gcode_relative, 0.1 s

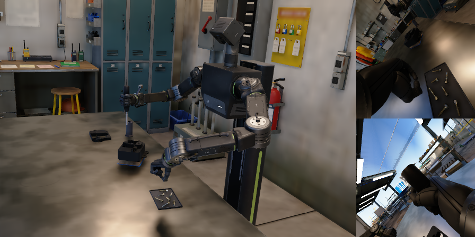R 476 -250 282, 8 99 9, 98 -9 15, 0, tips 30 54 86, 16 29 62, 5 28 61, -7 24 59, -17 23 58. L 512 278 89, 6 -8 -99, -13 99 -9, 0, tips 15 -31 89, 17 -46 91, 5 -36 61, -8 -34 54, -18 -33 49. Base. Camera 1020 1390 699, -43 -86 -28, -90 43 6

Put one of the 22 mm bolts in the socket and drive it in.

T2 G91 G1 X-1.4 Y-5.8 Z-11.4 A1.0 B0.2 C-3.4 S0.4
